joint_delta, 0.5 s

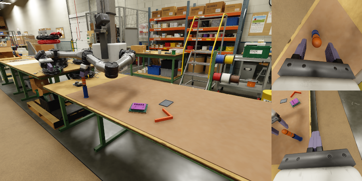R joints 103 80 -99 115 -42 48 -53, 466 -299 306, 28 82 -50, 95 -33 0, 0. L joints 81 4 -78 123 77 -90 -143, 297 -120 220, 6 -32 -95, -99 -17 0, 58. Torso joints 260. Base. Camera 1369 751 537, -88 -31 -35, -33 95 -2

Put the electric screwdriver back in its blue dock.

R500500500500500500501501 L545499557499570474508536 B500500500
